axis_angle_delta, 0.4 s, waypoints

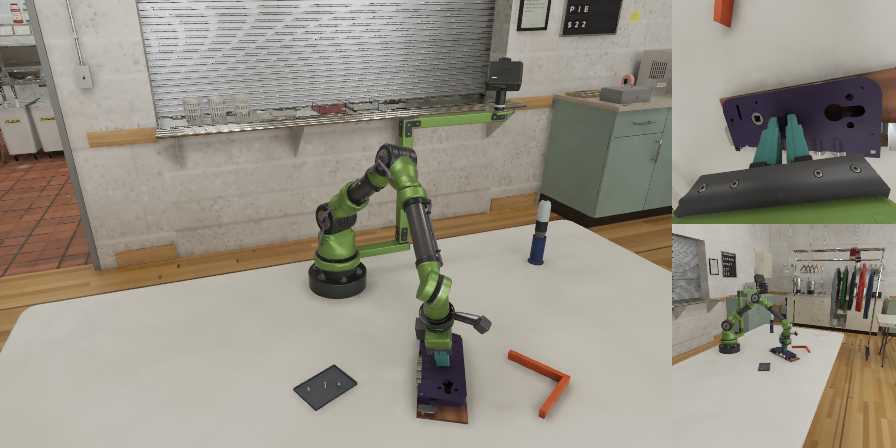R 437 102 46, -19 26 -95, 84 -45 -30, 12. Camera 1160 -344 725, -88 26 -40, 29 96 -2

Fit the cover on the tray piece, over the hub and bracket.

position: 0.1 0.0 -0.6; rotation: 0.99 0.04 0.11 3.0; gripper: 0.0
